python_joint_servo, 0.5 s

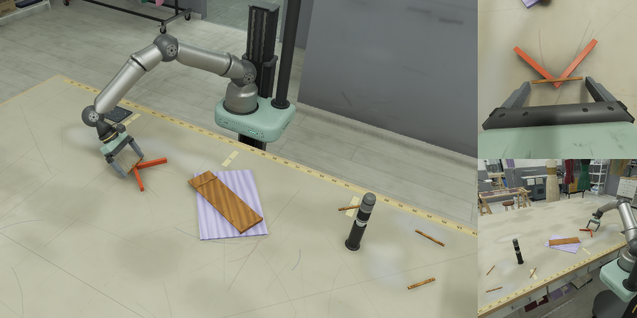R joints 35 57 14 68 19 77 -129, 607 -163 26, -8 59 -80, 99 13 -1, 110. Torso joints 406. Base. Camera 1446 676 1030, -69 -33 -65, -47 88 5
arm.servo_j([0.604, 0.991, 0.253, 1.194, 0.326, 1.343, -2.259])
arm.gripper.move(0.110)
torso.move(0.406)
base.move(0.000, 0.000, 0.000)

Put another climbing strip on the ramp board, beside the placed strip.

arm.servo_j([0.651, 1.074, 0.294, 1.101, 0.381, 1.462, -2.277])
